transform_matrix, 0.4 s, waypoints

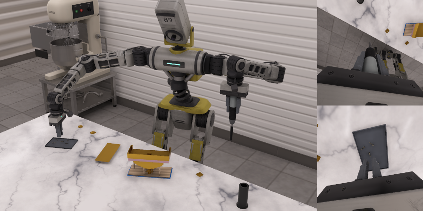R 439 -523 51, 0 0 -100, 97 24 0, 12. L 370 380 322, 0 0 -100, 0 -100 0, 30. Base. Camera 1889 722 1031, -83 -38 -41, -41 91 -2
right matrix: -0.239 0.971 0.000 0.439 0.971 0.239 0.001 -0.523 0.001 0.000 -1.000 0.051; gripper: 0.012
left matrix: 1.000 -0.001 -0.002 0.370 -0.001 -1.000 0.001 0.380 -0.002 -0.001 -1.000 0.322; gripper: 0.030
base: 0.000 0.000 0.000

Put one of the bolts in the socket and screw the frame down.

right matrix: -0.255 0.967 -0.001 0.439 0.967 0.255 0.001 -0.524 0.001 -0.001 -1.000 0.014
left matrix: 1.000 -0.001 -0.002 0.370 -0.001 -1.000 0.001 0.380 -0.002 -0.001 -1.000 0.323; gripper: 0.000
